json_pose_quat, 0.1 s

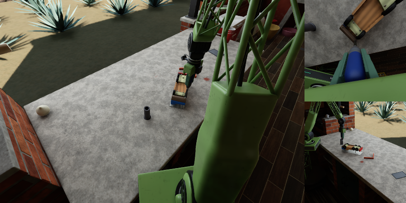R 595 -116 218, -2 -1 -100, 61 -80 -1, 33. Base. Head -8 48. Camera 18 184 739, 66 -9 -74, -14 -99 0
{"arm": {"position": [0.595, -0.116, 0.218], "rotation": [0.001, -0.947, -0.320, 0.011], "gripper": 0.033}, "base": [0.000, 0.000, 0.000], "head": [-0.138, 0.838]}

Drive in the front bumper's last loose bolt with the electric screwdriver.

{"arm": {"position": [0.595, -0.116, 0.214], "rotation": [0.001, -0.947, -0.320, 0.010], "gripper": 0.000}, "head": [-0.136, 0.838]}
